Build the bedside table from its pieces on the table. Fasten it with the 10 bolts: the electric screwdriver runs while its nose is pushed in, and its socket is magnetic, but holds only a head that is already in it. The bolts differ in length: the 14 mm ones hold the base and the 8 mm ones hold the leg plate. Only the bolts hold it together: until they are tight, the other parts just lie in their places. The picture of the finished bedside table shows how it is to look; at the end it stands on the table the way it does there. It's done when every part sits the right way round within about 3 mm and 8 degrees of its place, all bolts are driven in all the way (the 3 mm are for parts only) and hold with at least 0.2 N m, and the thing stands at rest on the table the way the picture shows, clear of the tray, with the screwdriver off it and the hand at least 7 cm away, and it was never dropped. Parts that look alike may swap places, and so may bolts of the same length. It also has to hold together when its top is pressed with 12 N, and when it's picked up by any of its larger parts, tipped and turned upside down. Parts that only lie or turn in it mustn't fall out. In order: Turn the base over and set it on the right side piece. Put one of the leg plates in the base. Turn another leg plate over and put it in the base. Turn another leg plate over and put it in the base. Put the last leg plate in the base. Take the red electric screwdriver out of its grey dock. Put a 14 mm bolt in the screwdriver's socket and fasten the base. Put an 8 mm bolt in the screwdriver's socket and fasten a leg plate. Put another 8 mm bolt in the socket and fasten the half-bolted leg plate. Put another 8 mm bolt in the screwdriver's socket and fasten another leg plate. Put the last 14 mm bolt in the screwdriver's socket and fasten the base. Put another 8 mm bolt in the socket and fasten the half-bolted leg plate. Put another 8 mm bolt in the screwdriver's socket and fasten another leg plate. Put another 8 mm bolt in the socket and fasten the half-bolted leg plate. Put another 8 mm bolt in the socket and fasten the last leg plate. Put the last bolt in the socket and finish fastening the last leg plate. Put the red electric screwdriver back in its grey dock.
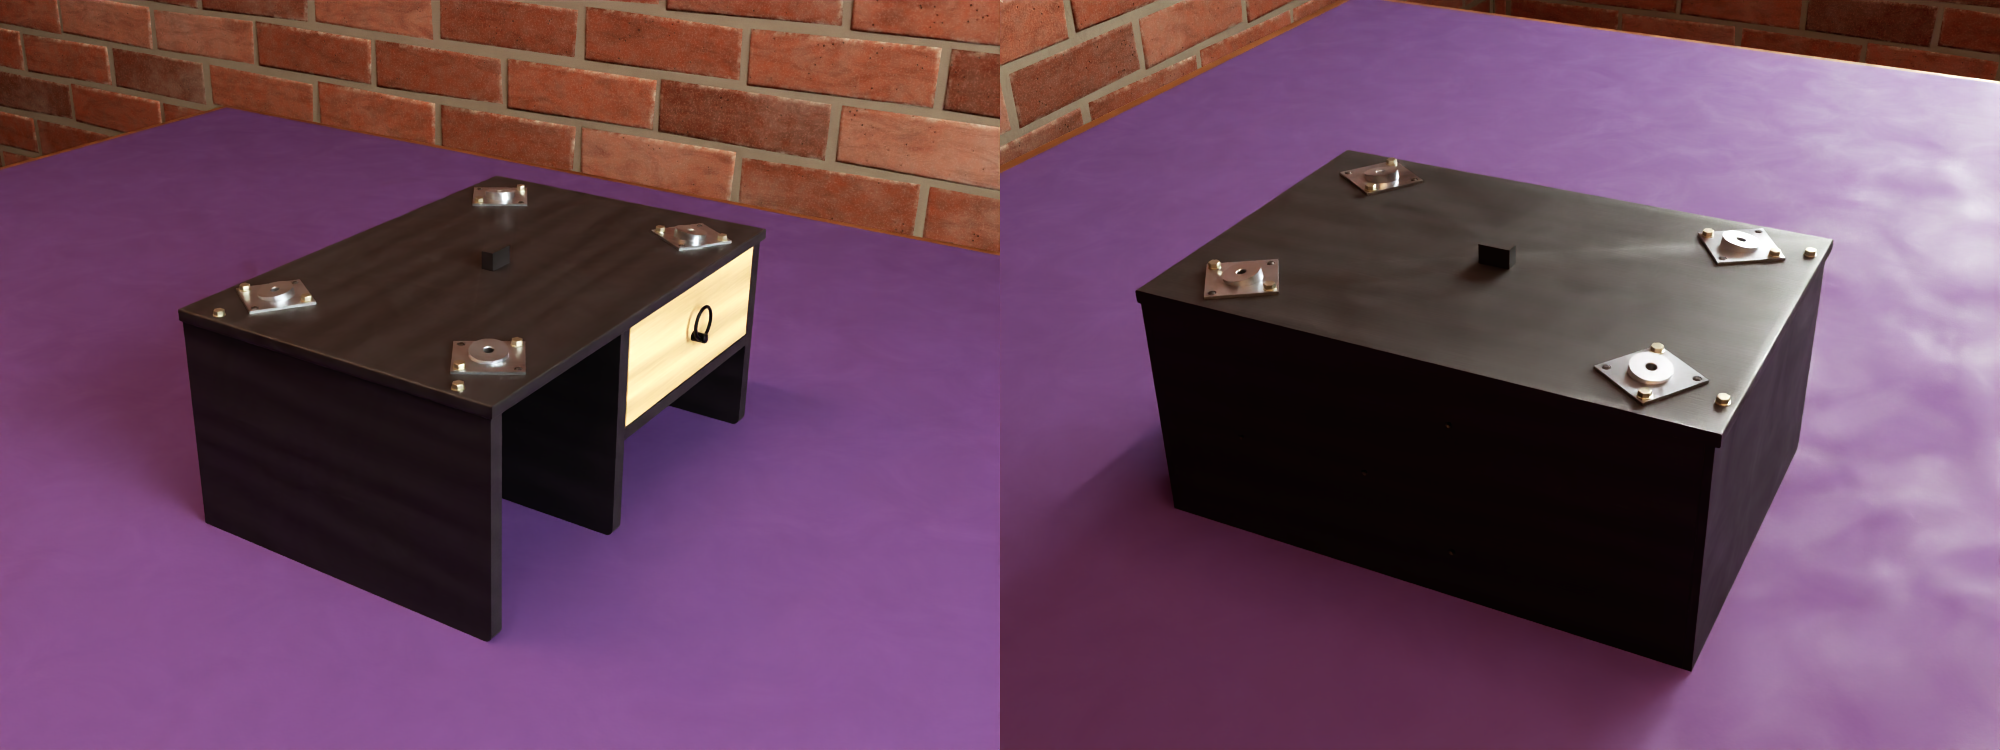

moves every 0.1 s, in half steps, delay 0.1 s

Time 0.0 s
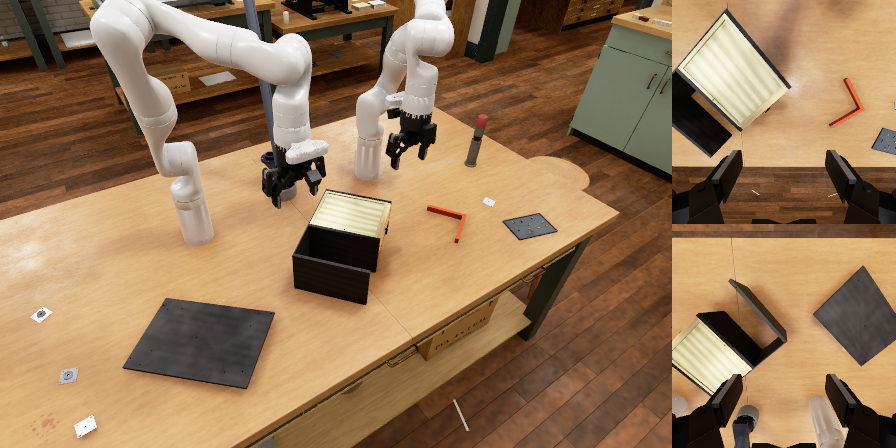C542 R484652438505600505415506448085e405564456 L549652487501600501584499555085e567564562

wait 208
R494506497500508500475
R481518488500522500500
R465534474500540500500
R446548462500558500500
R433556455500572500500
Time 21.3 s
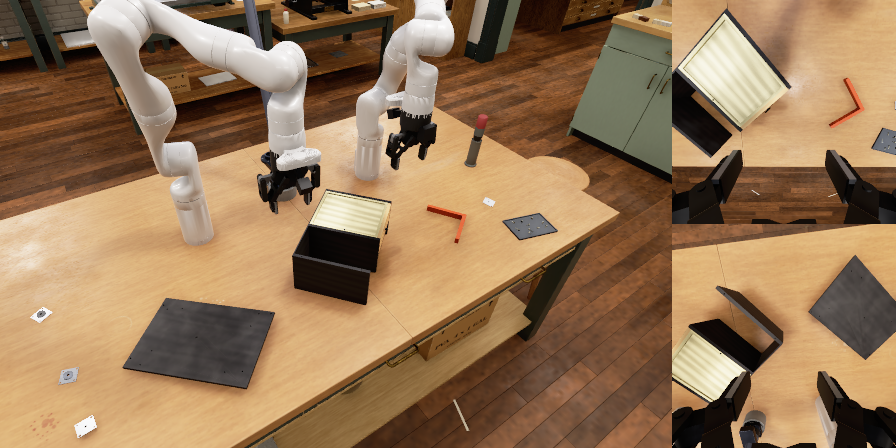C542 R478657433505600504406506468060e402563458 L549652487501600501584499555085e567564562

R428562454499576498500
R428562454499578498500
R429562453500578500500
R429562453500578500500
R429560453499578498500
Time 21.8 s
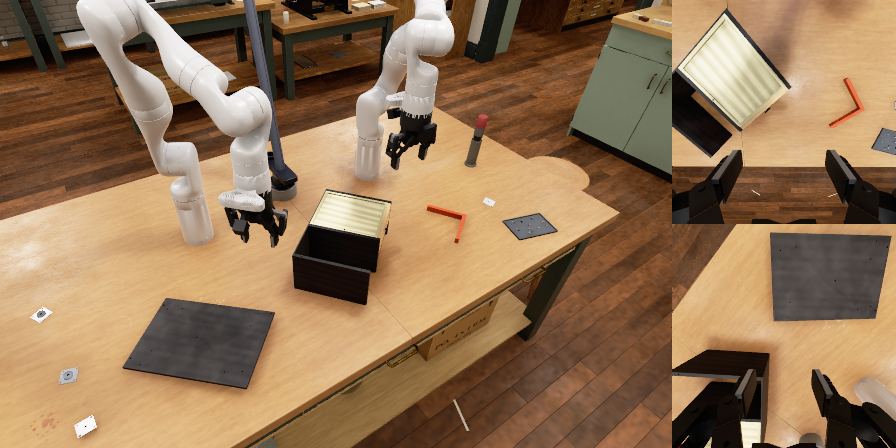C542 R456676418506600499411506545060e398562461 L549652487501600501584499555085e567564562

R428560454499578498500
R428560454499578498500
R428560454498578501500
R429558453498578501500
R430562454500578500500
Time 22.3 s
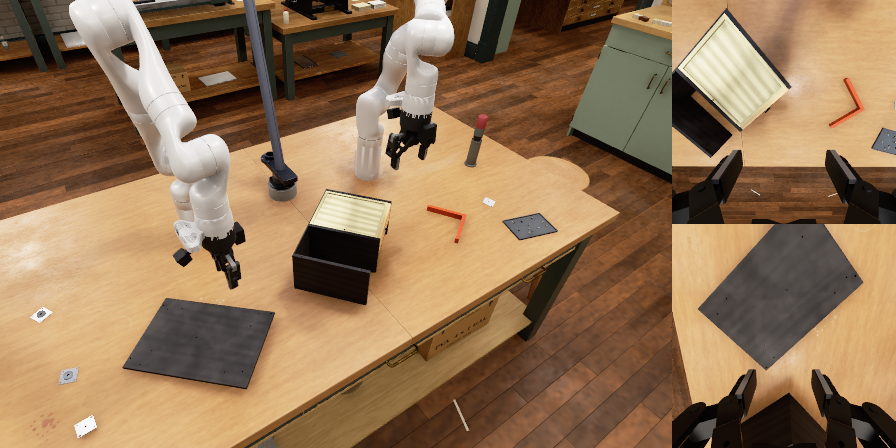C542 R435692406504600495464506593060e397564455 L549652487501600501584499555085e567564562

R430564454498578501500
R436568460498570501500
R450570469497554499500
R465568479497536499500
R482556489498518501500
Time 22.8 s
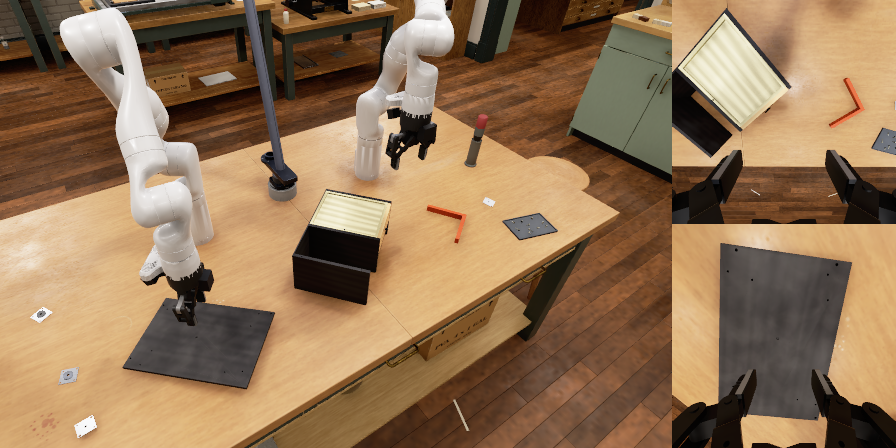C542 R420709398501600494518506598060e396570442 L549652487501600501584499555085e567564562

R495538496
hold
hold
hold
hold
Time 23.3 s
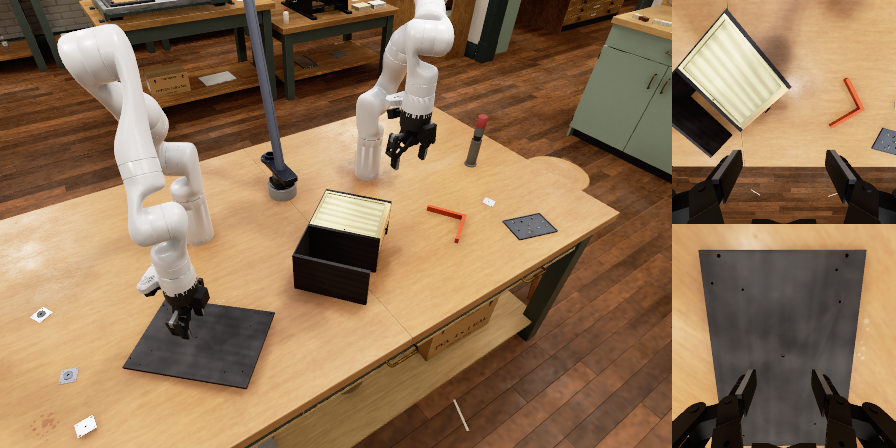C542 R418715397500600494522506597060e398572439 L549652487501600501584499555085e567564562

hold
hold
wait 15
R500508500
R500522500
R498536501
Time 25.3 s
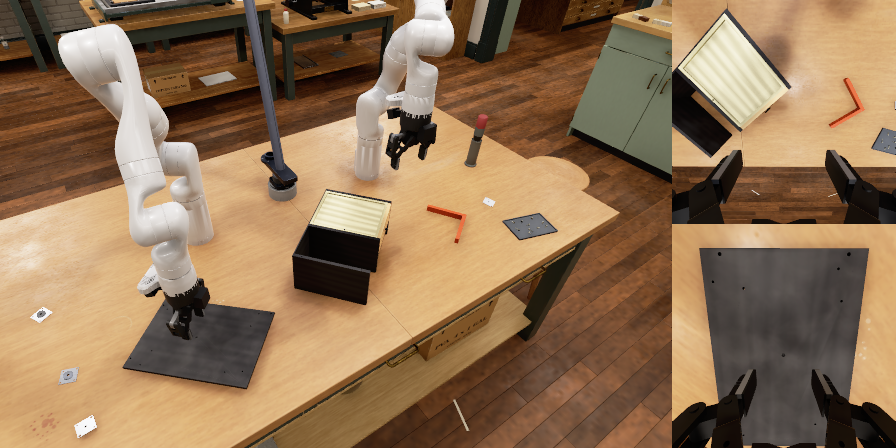C542 R419718397500600494522506597060e398573437 L549652487501600501584499555085e567564562

R496544498
R498544497
R500534500
R503518501
hold
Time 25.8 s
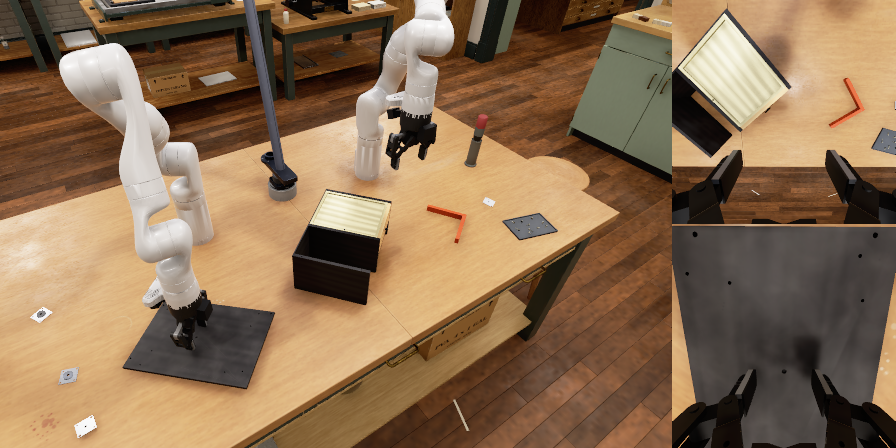C542 R418727397500600494522506597060e400578430 L549652487501600501584499555085e567564562

R500500500
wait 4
R500502500
R500504500
hold
R500504500
R500506500500490500500
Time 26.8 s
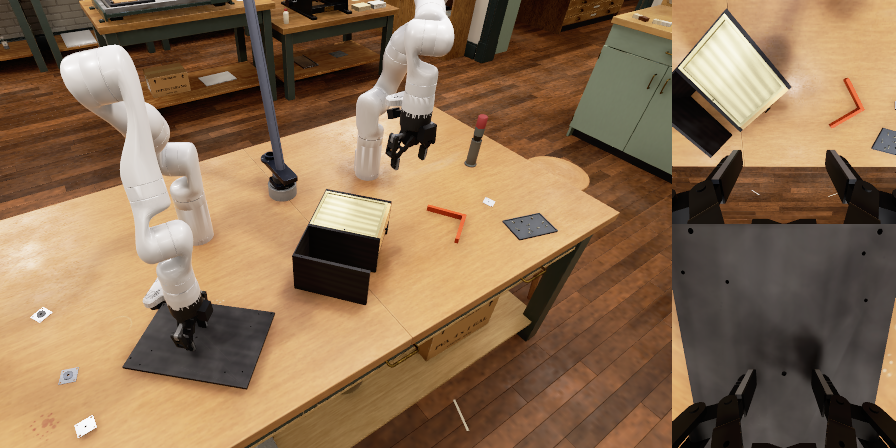C542 R418727396500600493522506597060e400578430 L549652487501600501584499555085e567564562

R498506501500478500500
R498504501500472500500
R497504502500472500500
R499506503501470502500
R499506503501470502500
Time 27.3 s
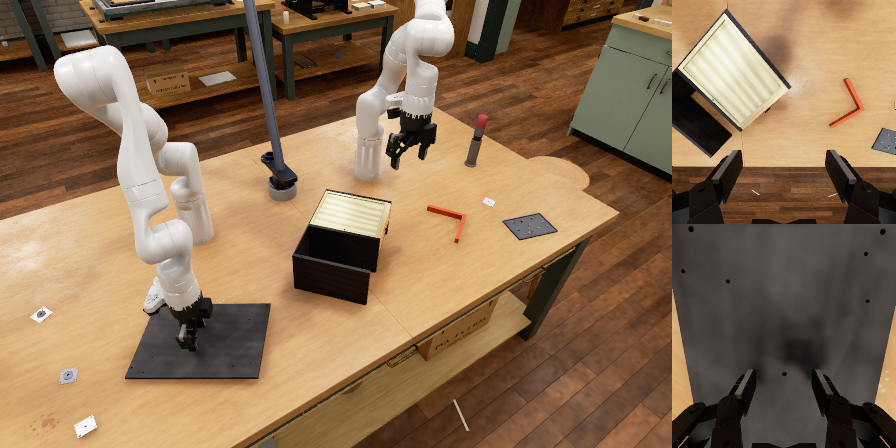C542 R419727396502600493498507600061e397578430 L549652487501600501584499555085e567564562

R499506503502470499500
R497506502502472499500
R498506504501482502500
R498506504501492502500
hold
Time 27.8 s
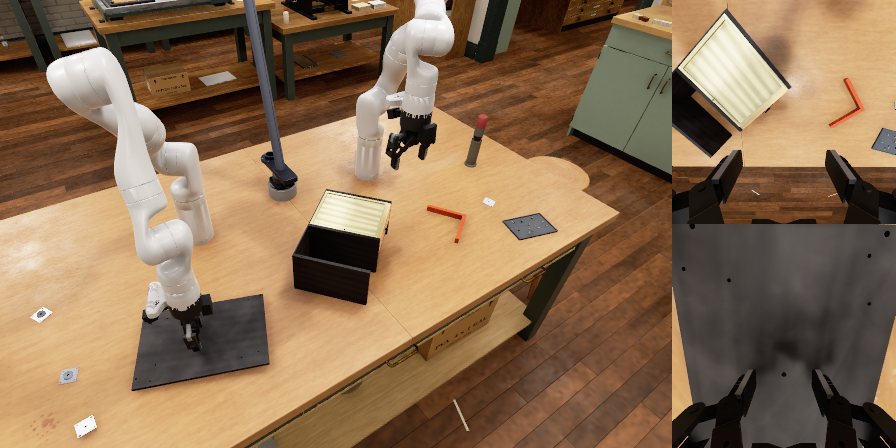C542 R419727395503600494479507597061e395579429 L549652487501600501584499555085e567564562

hold
hold
hold
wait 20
R498500504
R498482504
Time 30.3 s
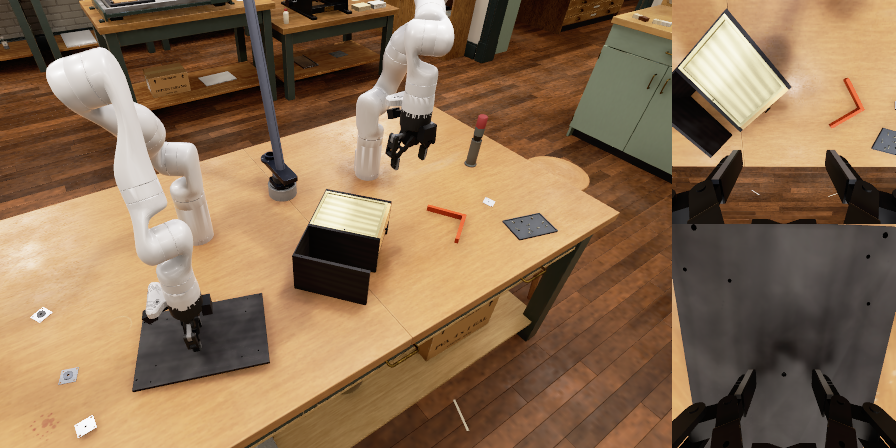C542 R419727395503600494479507597061e395579429 L549652487501600501584499555085e567564562

R504460502499502503500
R518440499495504512500
R531440506496504521500
R539452508495506528500
R543466510493508532500
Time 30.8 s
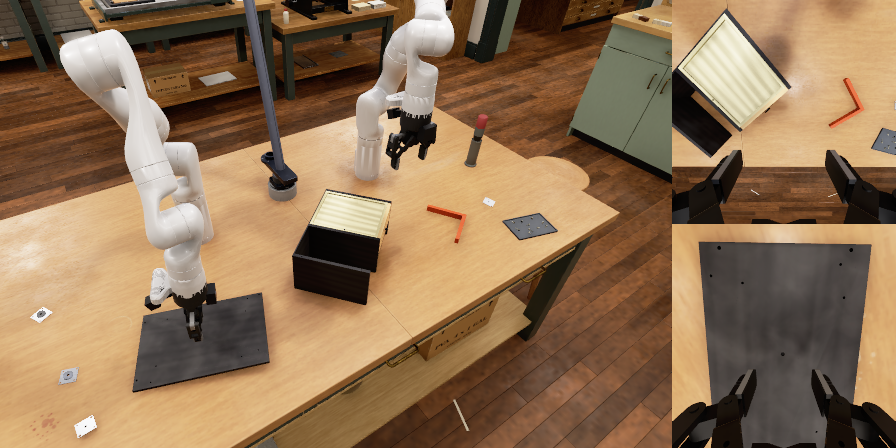C542 R423715396493599491481507598060e405572439 L549652487501600501584499555085e567564561

R546476508491508533500
R546482508489510534472
R550490511488514532500
R557494511485518531500
R560496512482524529500
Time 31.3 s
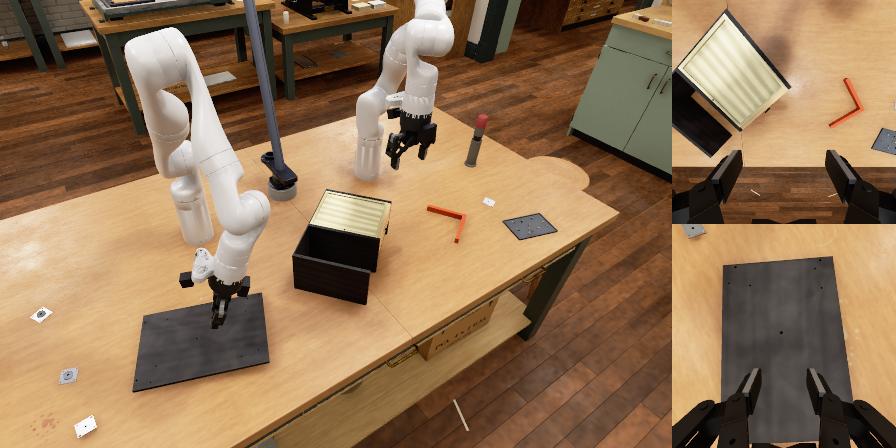C542 R437709400462591485491513599032e431577442 L549652487501600501584499555085e567564562

R563494515477528529500
R565492514474532526500e620552529
R568494514470536524500
R565494514465538520500e613560546
R562492513463540516500e603560552
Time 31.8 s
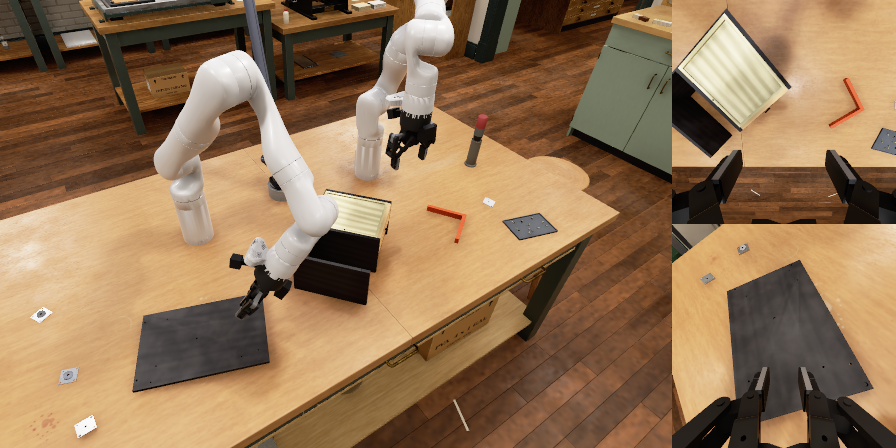C542 R452706404440578480513534593032e460590450 L549652487501600501584499555085e567564561

R562490513460540511500e591558554
R560490512457542509500
R558494513456542504500
R554496511455542502500
R550498511456542500500
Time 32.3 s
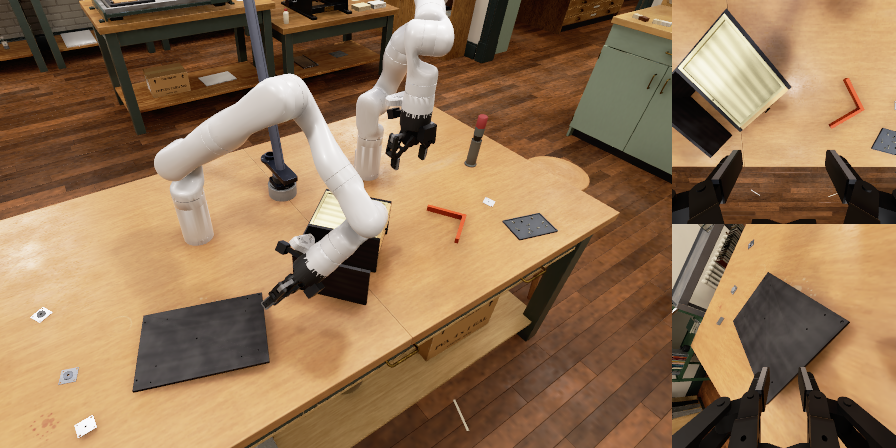C542 R468703409427565479541566562032e479603461 L549652487501600501584499555085e567564561

R544502509455540498500
R530510504457538497500
R511524503461536497500
R490530499469528497500
R479530496483514498500
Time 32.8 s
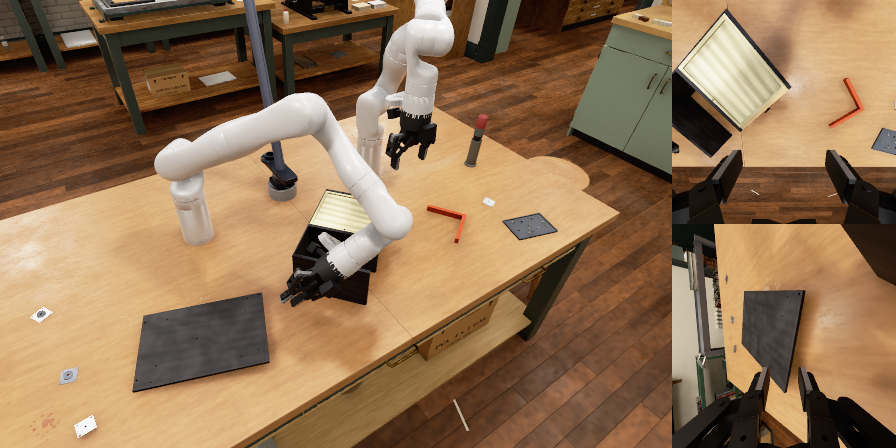C542 R476706412422560482558580515032e487614466 L549652487501600501584499555085e567564562

R479524496
hold
hold
hold
hold
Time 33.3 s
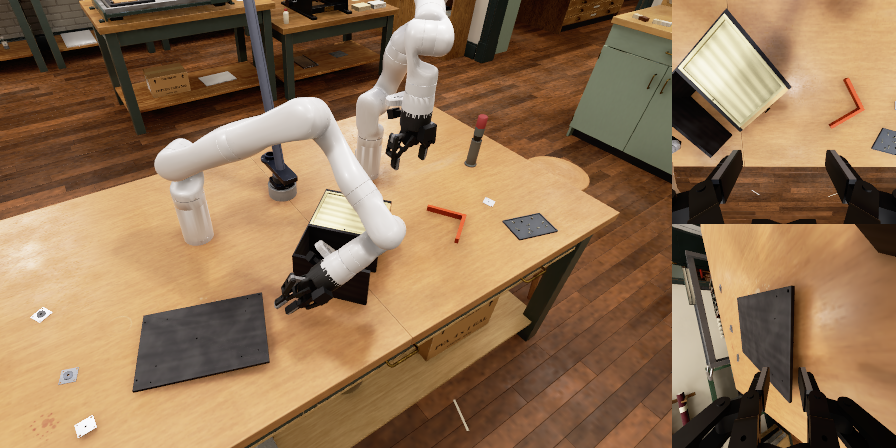C542 R473710411422559482559581510032e487614465 L549652487501600501584499555085e567564562

R498500501
hold
R500500500
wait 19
R495508498
R488522495
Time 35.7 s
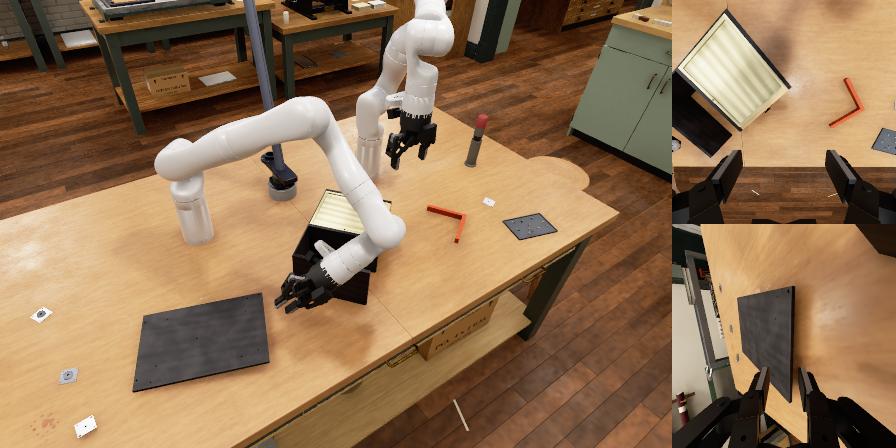C542 R472711411422559482559580510032e487614465 L549652487501600501584499555085e567564562

R478534494
R474542494
R470540492
R468534493
R468524493
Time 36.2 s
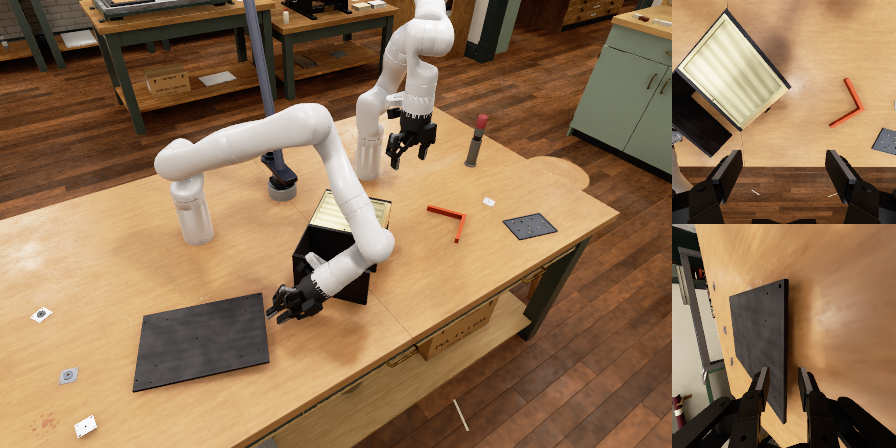C542 R465721409421559482558581510032e488617463 L549652487501600501584499555085e567564562

R469518494
R469510494
R472506495
R476506495
R478506494
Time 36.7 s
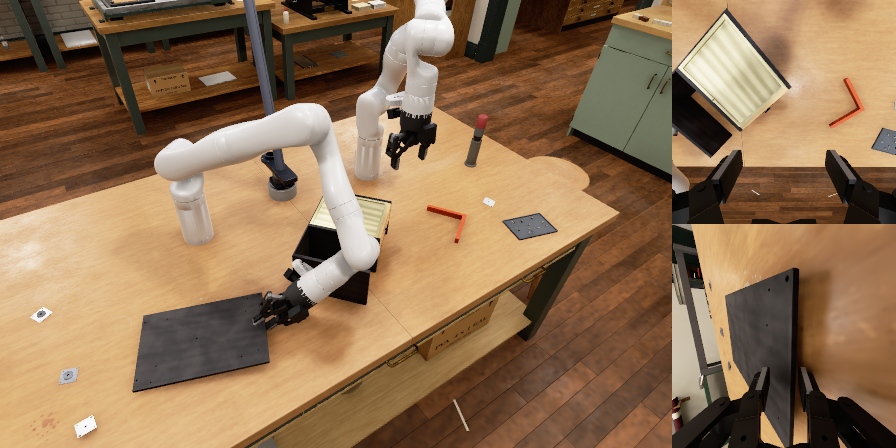C542 R457724408421559482558581510032e487616462 L549652487501600501584499555085e567564562

R486504496
R493502499
hold
hold
R500500500500500500467
hold
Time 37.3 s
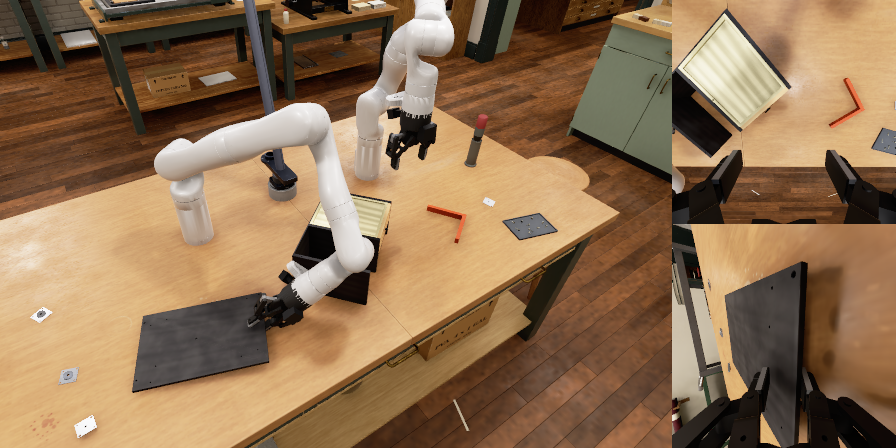C542 R456725407422559482559580510031e486616461 L549652487501600501584499555085e567564562

hold
hold
hold
hold
hold
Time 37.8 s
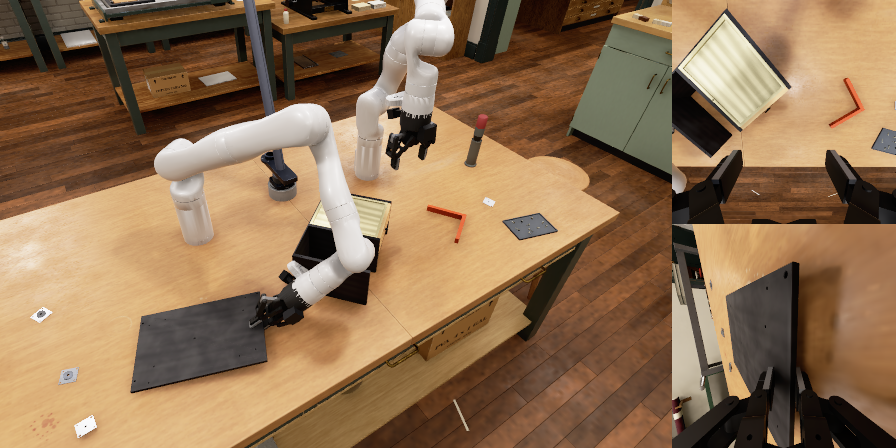C542 R456724407421558482558581509020e487617461 L549652487501600501584499555085e567564562

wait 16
R499500498
hold
hold
hold
hold
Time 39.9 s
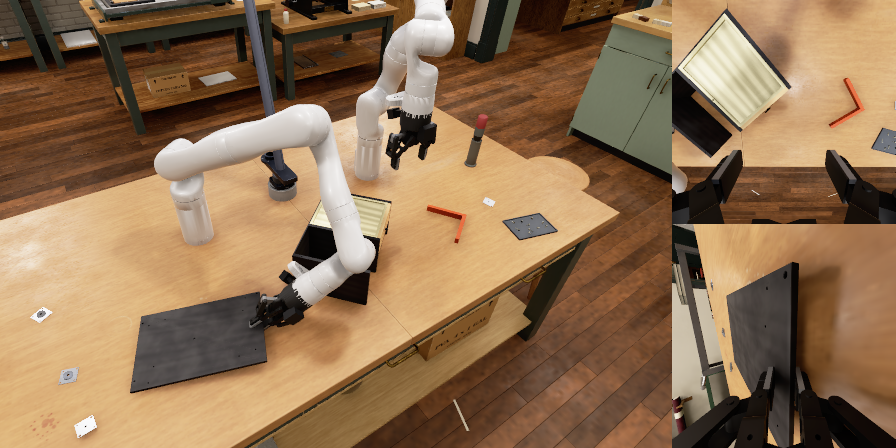C542 R456724407421558481557581509020e487617461 L549652487501600501584499555085e567564562

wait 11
R500498500 L496500498501498502460
R496482500 L482498489499494507460
R492462498 L465498479502486515460
R488446495 L444498465502478524460
R486434496 L428500454503472533467
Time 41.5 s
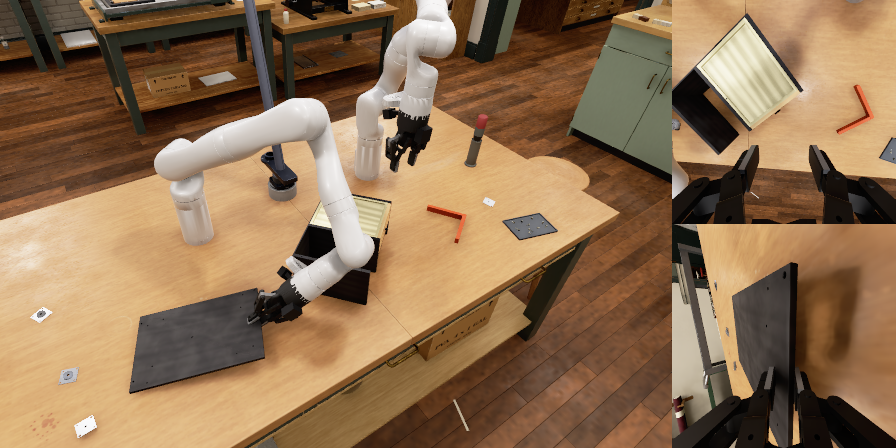C542 R454716407421558482558581509017e484611462 L540651481487599501576509565045e569566557

R480428497 L417496446503468537500
R476428495 L415494443504466539500
R471426493 L412492442502466540500
R466422492 L411492445502466540500
R458420491500500496500 L413492444502466540500
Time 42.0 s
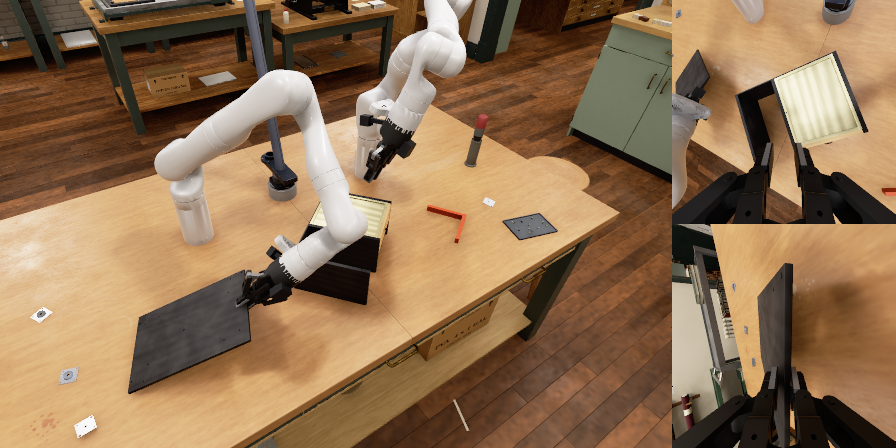C542 R448697406421559481558581509011e475596465 L521649467457590496549527583023e576572546

R454422492501500493500 L411492445503466542500
R446422489502500487500 L414494445508468542500
R440422488504502479500 L414494445513474543500
R437424485507502471500 L413492448517478543500
R435430486507500464500 L413492448520478544500
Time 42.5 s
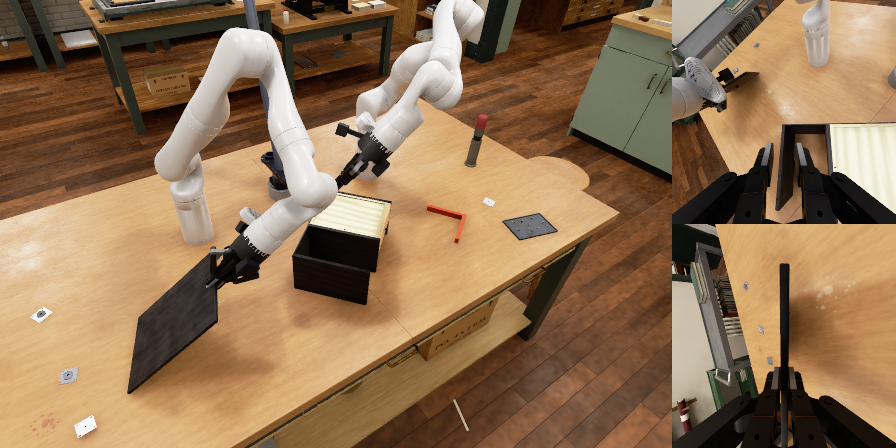C542 R431675402433572484571569512007e452575468 L498647450427567490511527596023e581581534

R429434485508500461500 L410492447520478544500
R426436487507502464500 L412494446518478545500
R430430487507502468500 L410492447518478545500
R440422488505500472500 L414494450520480544500
R464408497503500477500 L420498456516482537500
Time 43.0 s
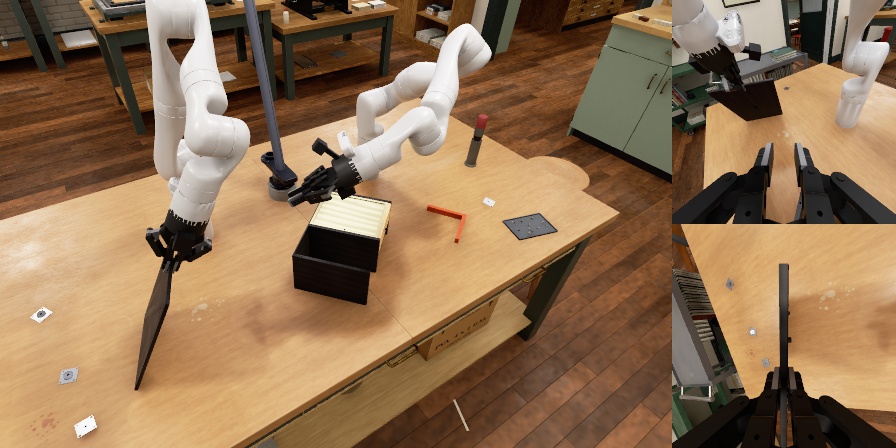C542 R413657399459590490589543516007e420561473 L476646435409537484486507599023e585598517

R491404512503500480500 L427504461511486528500
R513412532507500468500 L429506469507490521500
R521426550511500450500 L433510476505492513500
R529432559510500441500 L446510482
R534434561510500444500 L460508490499498503500
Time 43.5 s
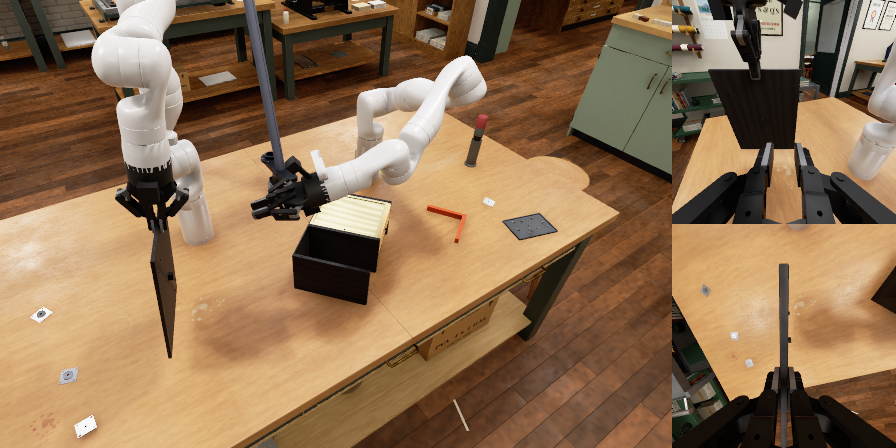C542 R417638408492600497598509518007e404557484 L461648428406526480479499598023e581610505

R537436566510500457500 L480506493
R534438568508500470500
R527450556505498481500
R519466538502498487500
R513484518502500492500
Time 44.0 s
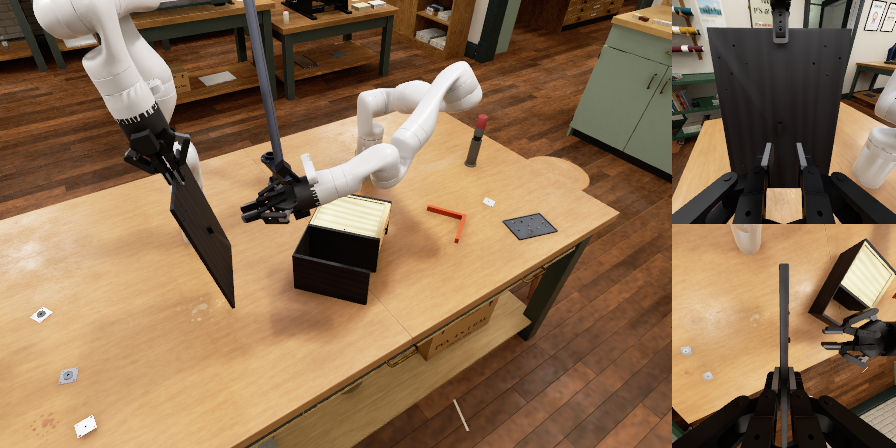C542 R424624424519598502596481519007e395557495 L459649428406526480479500598023e580611503

hold
hold
hold
hold
hold
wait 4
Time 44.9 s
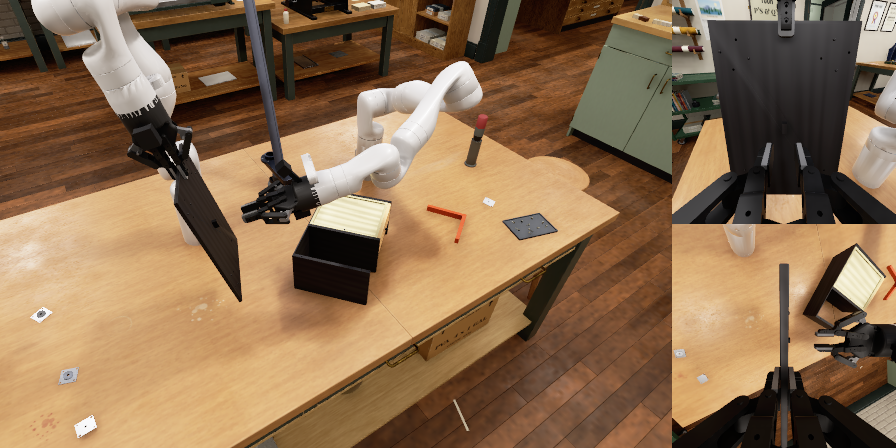C542 R425624424519598503596480519007e395557495 L459649428406526480479500598023e580611503

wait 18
L497500499
L482506496
L461510492
L443516489499500503500
L438518484
L446518489
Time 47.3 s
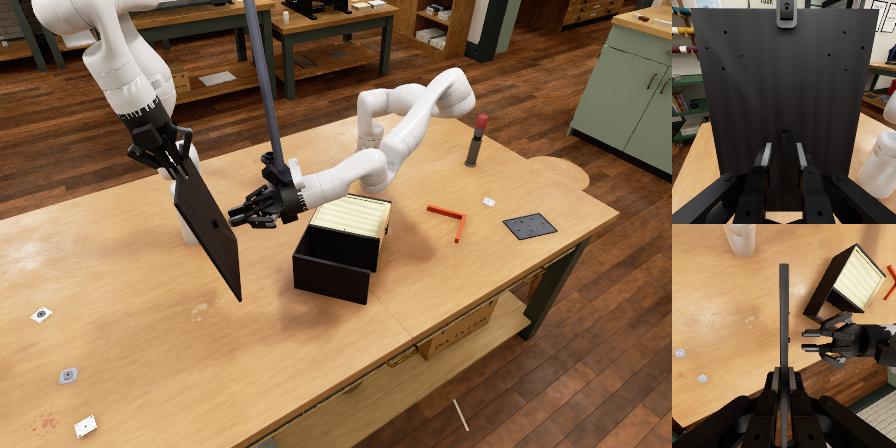C542 R425624424519598503596480519007e395557495 L447652425405525480479499598023e574615497

L461508492500500500476
L483504494
L495502498
hold
hold
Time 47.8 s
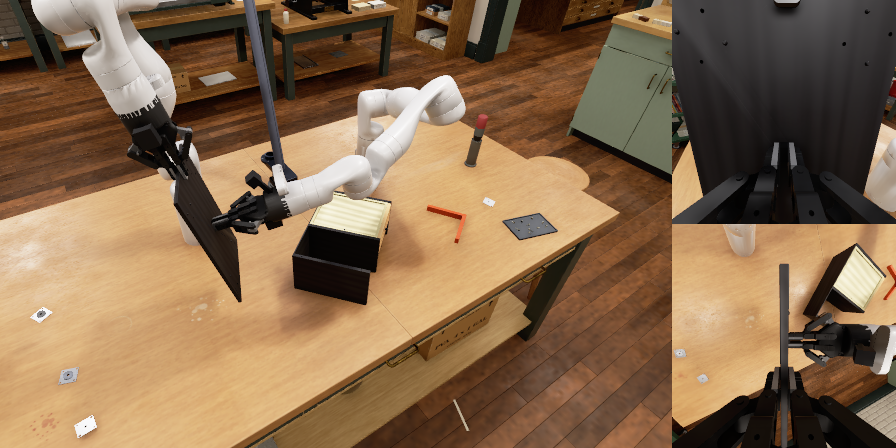C542 R425624424519598503596480519007e395557495 L443653424405525480479500598007e570617495

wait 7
L500500500500500500500
Le511520496
hold
hold
hold
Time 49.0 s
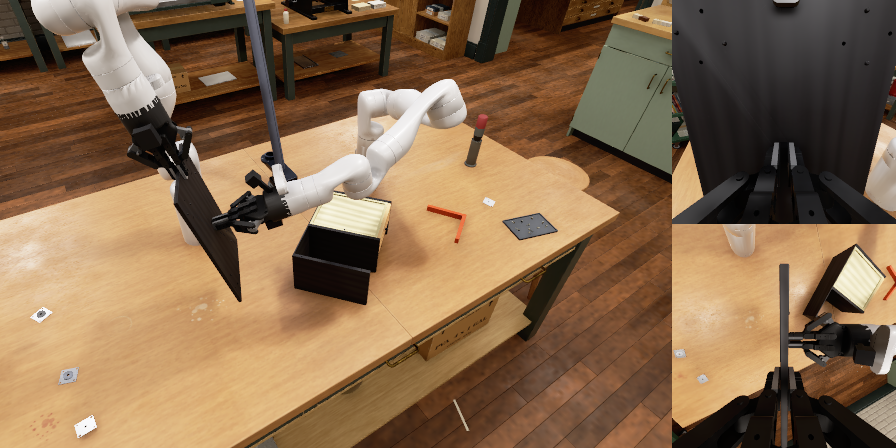C542 R425624424519598503596480519007e395557495 L443653424405525480479500598007e571619494

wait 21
R500500500500500500529
hold
hold
hold
R500498500
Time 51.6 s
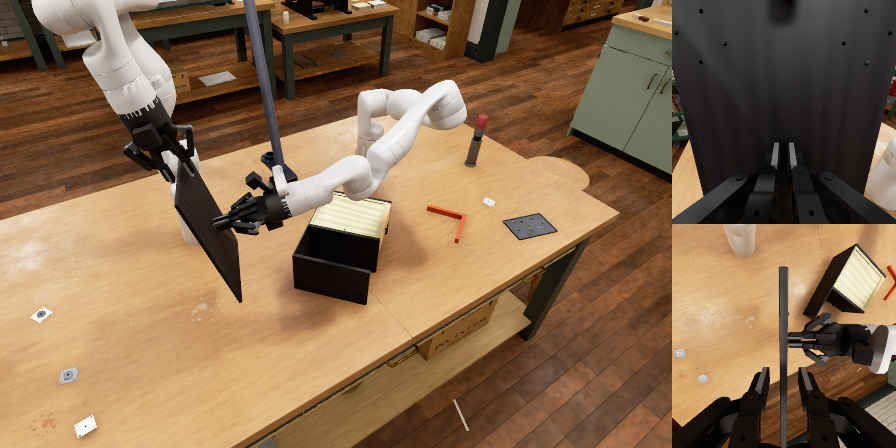C542 R425623424519598503596480519036e395557495 L443654424405525480479500598007e571619494

R497482499
R492462498500500500514
R481440495
R473430490501498502500
R459470480498494505500
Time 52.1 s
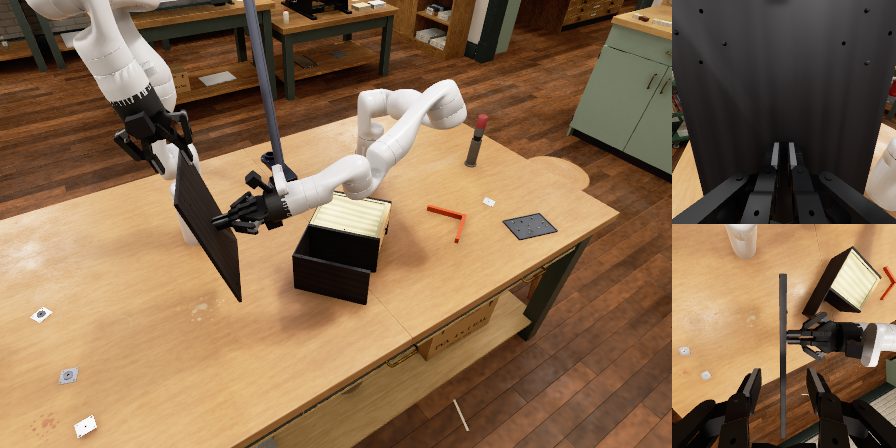C542 R421612423519598502596481519050e397557492 L443653424405525480479500598007e571619494

R445530467498492508500
R439570461499492510500 L514492508492506493500
R439582461497492511500 L530482520481512483500
R439582461494490510500 L554472531472520470500
R437582462494486510500 L571468547464528461500
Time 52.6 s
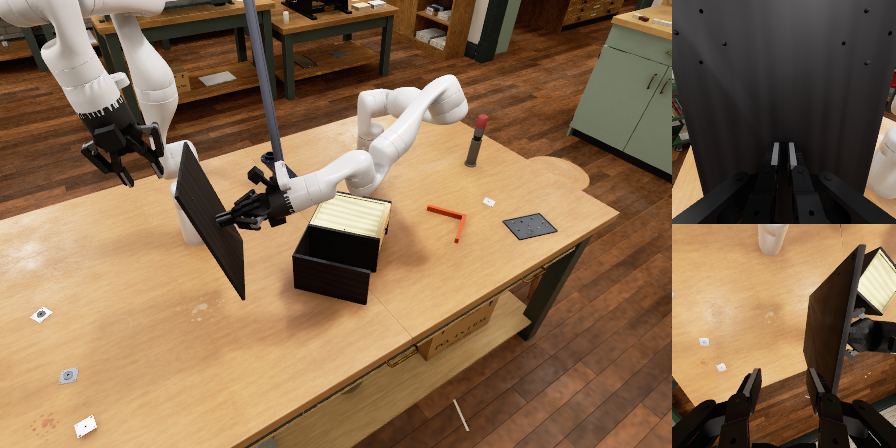C542 R406627413511599501596489528050e400557486 L448650428407534484488514598007e571610499

R438582464493482508500 L582466552458532455500
R442584462495478507500 L586468555456534451500
R442584462495474507500 L585478557457540448500
R442582462495474507500 L590488557456542447500
R444578465493472508500 L592502556459548447500
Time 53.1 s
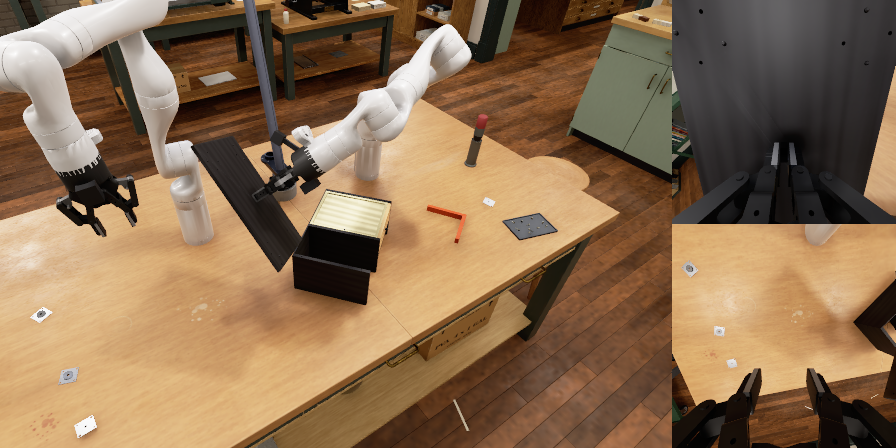C542 R389649402504600499588497547050e404559474 L469643445427568491534547582007e569587518

R448580465495470507500 L591514554460550449500
R450578464494466506500 L590534553464552449500
R451576466496464505500e488514447 L583548554469554449500
R449572467496464505500 L579560550475556452500
R449570467495464503500 L574566545482558455500
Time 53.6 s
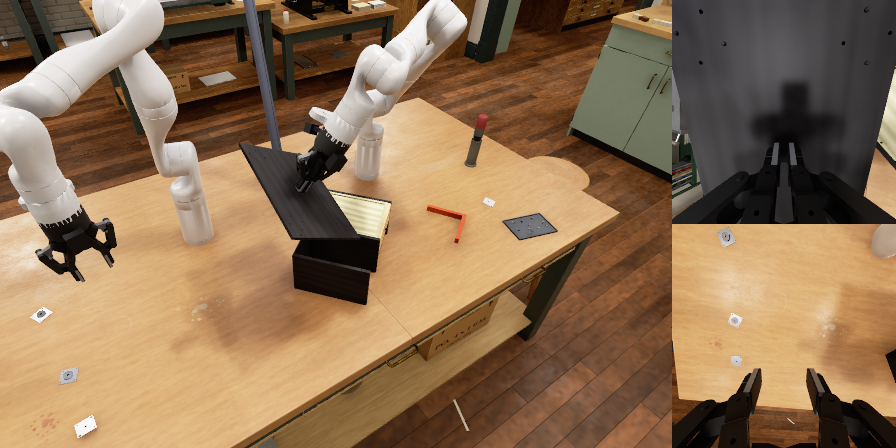C542 R375670392501600496569502572050e403563459 L490653461460591493584540536007e567578529

R450570469497462502500e470520448 L571572545489558456500
R450570469497460502500 L570572546494560457500
R453568469497456502500e456522454 L565572541498556460500
R452566472497456502500e450522460 L559572535498550464500
R455564473497454502500 L543570526499538473500
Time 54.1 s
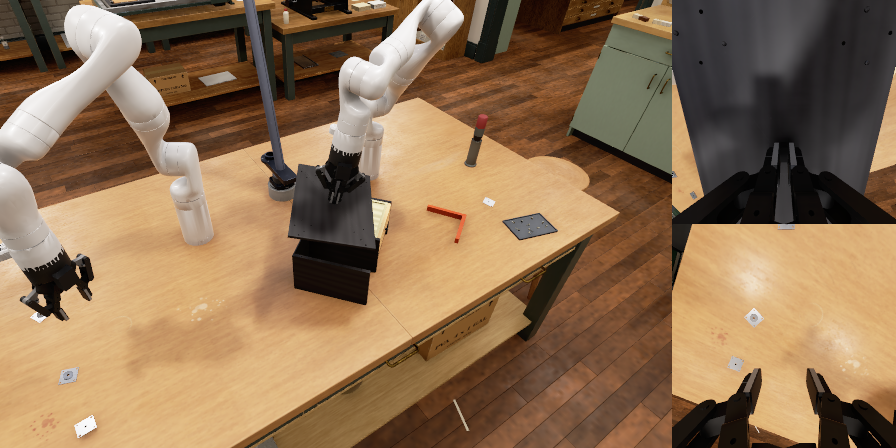C542 R362688383501600495537505593050e393569444 L508673473494600499599506485007e565578527

R456564472498454501500 L528568516500524484500
R455566470498452501500 L515560510500512491500
R455572470498452501500 L503548505500506496500
R464574477498460501500 L501526502
R475572484498472501500 L501510502
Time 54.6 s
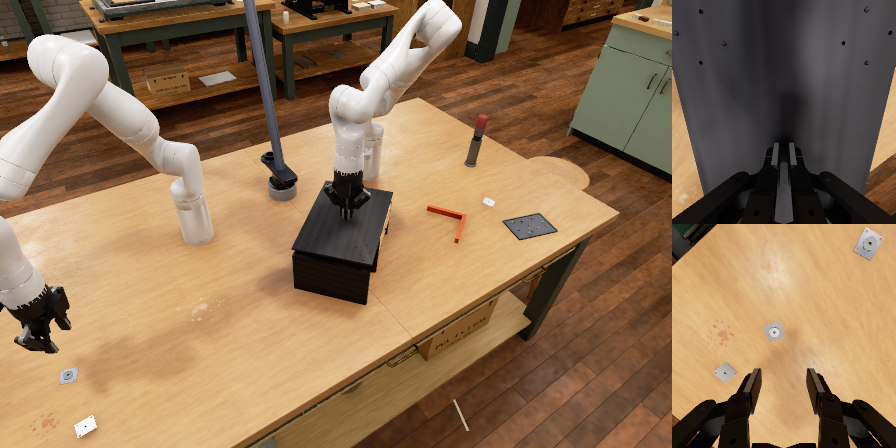C542 R352707374503600495495505600050e381579431 L512687475502600500596498473007e564581522

R486562492498484501500
R494548497
R501528497
hold
hold
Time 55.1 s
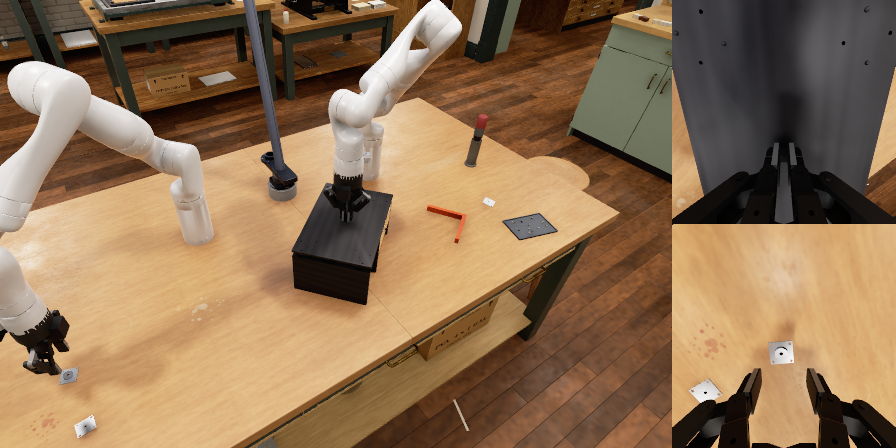C542 R350718373503600494488506599050e378584426 L512687475502600500596498473007e564581522

hold
hold
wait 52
R500504500500498500480 L500500500
R499516498500494500500 L501508497
R499530498500490500500 L501516497
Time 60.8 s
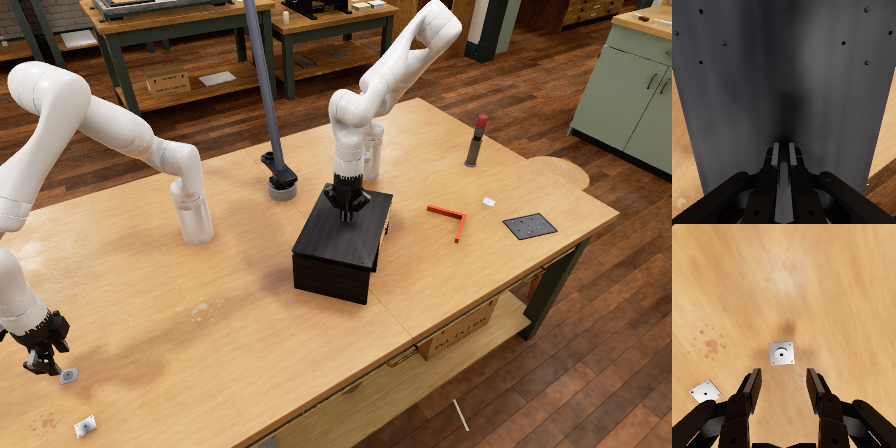C542 R350718373503600494487506599049e377584426 L512688475502600499596498473007e564582522

R499544498500488500500 L499518498501502502500
R498546497498490501500 L500514500
R499538498500494500500
R499522498 L500502500
R499512498
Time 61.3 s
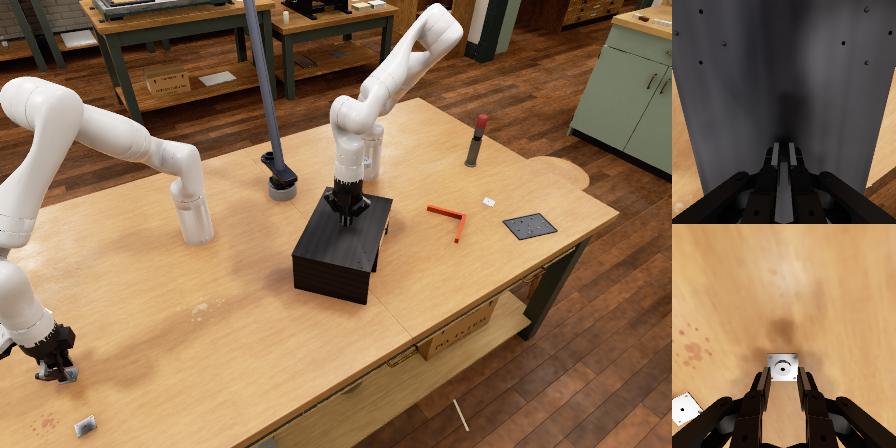C542 R350728372503600494479506598030e374589421 L512691475501600500596499472007e565583521

R500508500
R500504500
R500502500500500500470
hold
hold
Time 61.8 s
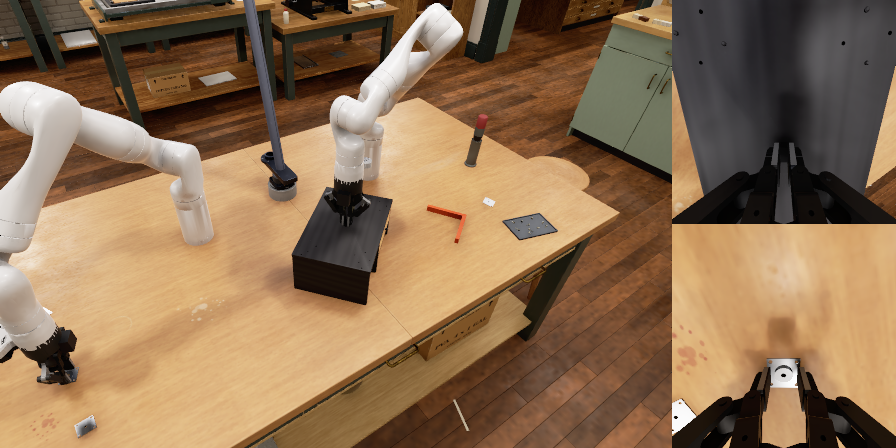C542 R350730372503600494479506598022e374590420 L512691475501600500596499472007e565583521

hold
hold
hold
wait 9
Re440498525
hold
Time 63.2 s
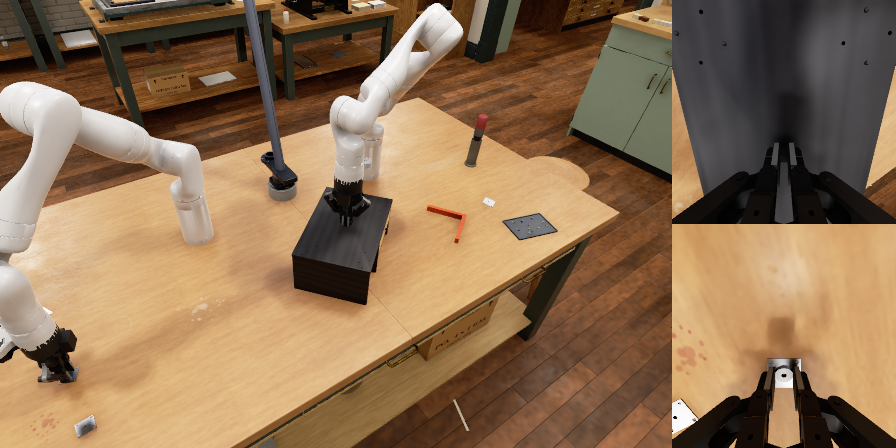C542 R350730372503600494479506598019e371590421 L512691475501600500596499472007e565583521

hold
hold
hold
R500500500
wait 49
L499502498500500500516
R501486502
